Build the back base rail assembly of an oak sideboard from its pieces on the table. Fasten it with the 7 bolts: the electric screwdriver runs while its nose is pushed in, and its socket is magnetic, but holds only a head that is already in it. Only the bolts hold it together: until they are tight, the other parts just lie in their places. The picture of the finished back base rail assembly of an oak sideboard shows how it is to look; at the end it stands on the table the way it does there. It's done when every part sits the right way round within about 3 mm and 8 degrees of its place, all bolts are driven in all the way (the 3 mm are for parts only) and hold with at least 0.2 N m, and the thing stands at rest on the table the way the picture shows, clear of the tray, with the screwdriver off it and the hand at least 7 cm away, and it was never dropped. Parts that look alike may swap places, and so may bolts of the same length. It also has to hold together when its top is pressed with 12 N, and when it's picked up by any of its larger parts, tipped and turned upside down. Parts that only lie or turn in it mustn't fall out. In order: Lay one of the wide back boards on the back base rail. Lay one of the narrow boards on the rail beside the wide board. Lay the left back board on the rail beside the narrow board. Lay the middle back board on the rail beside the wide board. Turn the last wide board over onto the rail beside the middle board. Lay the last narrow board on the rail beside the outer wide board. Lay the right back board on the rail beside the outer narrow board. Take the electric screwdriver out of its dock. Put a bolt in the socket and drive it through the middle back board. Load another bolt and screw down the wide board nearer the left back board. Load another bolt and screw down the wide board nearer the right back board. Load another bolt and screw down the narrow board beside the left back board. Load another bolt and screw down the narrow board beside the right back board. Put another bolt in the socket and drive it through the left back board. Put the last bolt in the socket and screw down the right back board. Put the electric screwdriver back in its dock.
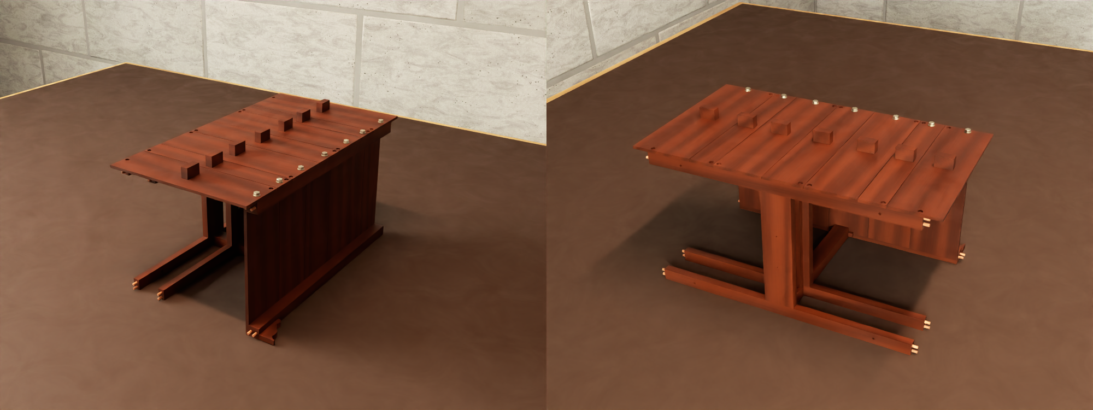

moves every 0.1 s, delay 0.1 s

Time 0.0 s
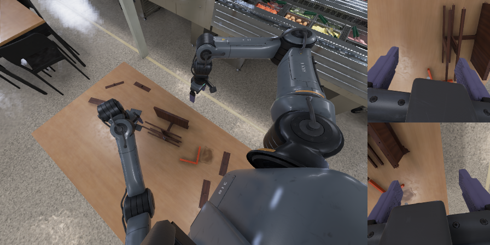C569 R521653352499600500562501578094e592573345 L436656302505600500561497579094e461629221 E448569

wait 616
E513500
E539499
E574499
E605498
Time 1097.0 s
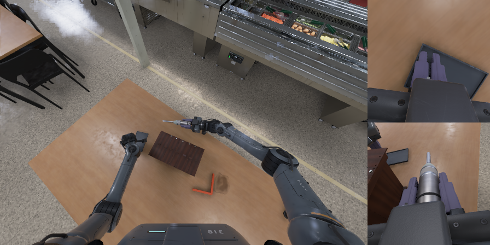C568 R495695324409533523525501597034e589624257 L400726292473596503496496600008e419648207 E500568

R500499501
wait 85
L500501500
L500503500
L500505500
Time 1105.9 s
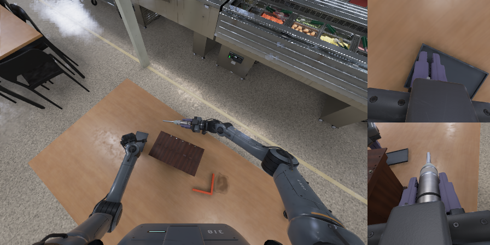C568 R495695324409533523525500597034e589624257 L400726292473596503496496600008e419648207 E500568

L500508501
L499511501
L499510500
L500508500
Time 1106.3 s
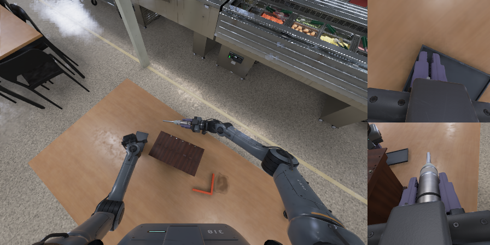C568 R495695324409533523525500597034e589624257 L400730292473596503496496600008e421648208 E500568

L500505500
L500503500
L500502500500500500492
hold
hold
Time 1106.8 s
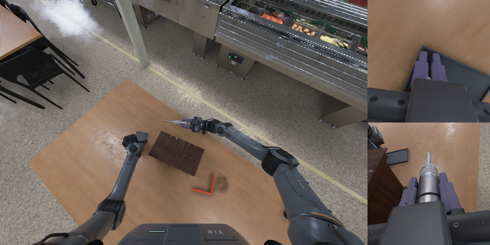C568 R495695324409533523525500597034e589624257 L400732292473596503496496600008e422648209 E500568

hold
hold
hold
hold
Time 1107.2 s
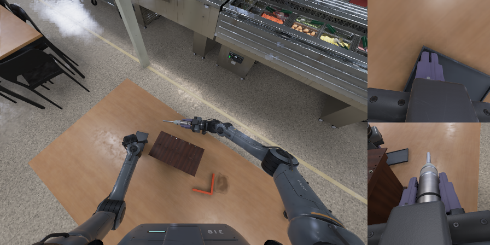C569 R495695324409533523525501597034e589624257 L400731292473596503496496600002e422648209 E500568

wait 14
L500499500
L500496500
L502489502
L504480505
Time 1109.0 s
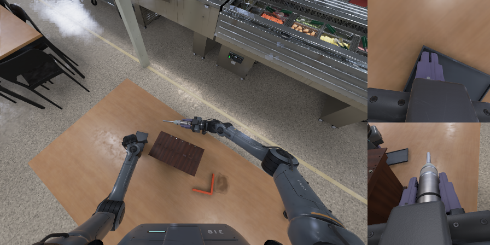C568 R495695324409533523525500597034e589624257 L400730292473596503496496600002e422648208 E500568

L508476510499501499500
L514476516499502498500
L521478523499503497500
L525482528499504496500
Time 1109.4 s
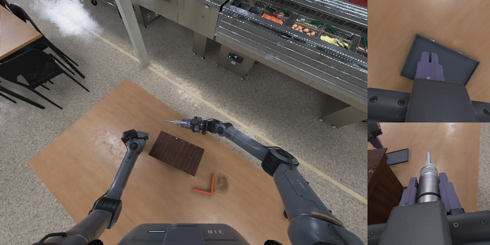C569 R495695324409533523525500597034e589624257 L406719299476597503499497600002e418647213 E500568

L527484531500505496500
L528484532500505496500
L529484533500505497500
L530486536500505497500
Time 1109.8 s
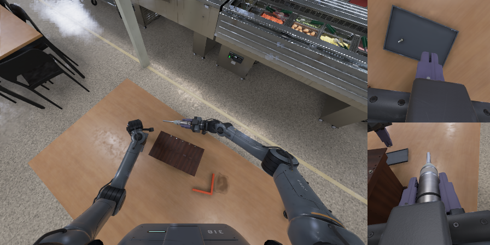C568 R495695324409533523525500597034e589624257 L417713311481598504505497600002e421646221 E500568

L530490538500506497500
L532495538500507497500
L532502536500507498500
L532509535500507498500
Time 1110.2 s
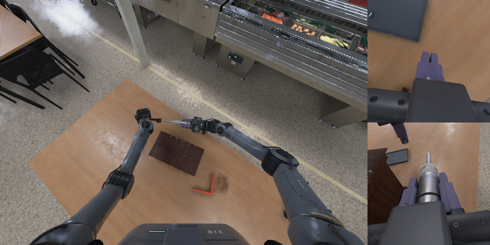C568 R495695324409533523525500597034e589624257 L432710329485599505516498599002e432641240 E500568

L530510530501506498500
L529506523501506499500
L525503514501504500500
L521500506501502500500e507494506
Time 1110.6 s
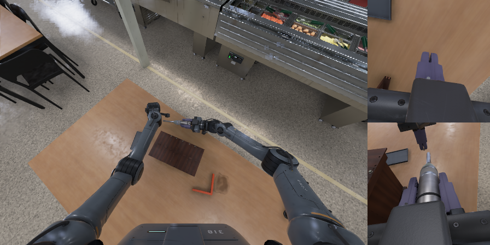C568 R495695324409533523525500597034e589624257 L443713339487599506523497597002e440636250 E500568

L514499501
L507499499
hold
hold
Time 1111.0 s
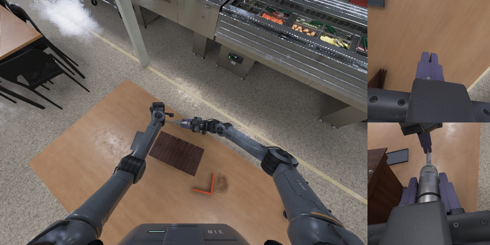C568 R495695324409533523525500597034e588624257 L449713340487599507524496597002e442635251 E500568

hold
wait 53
R497501501
R495503501
R492503501
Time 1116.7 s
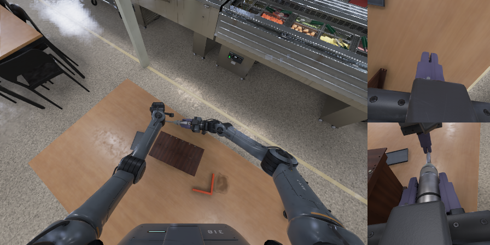C568 R494696325409533523525501597034e588624257 L449713340487599507524496597002e442635251 E500568

R491503501
R493502501 L500499500
R495501501
R497501501
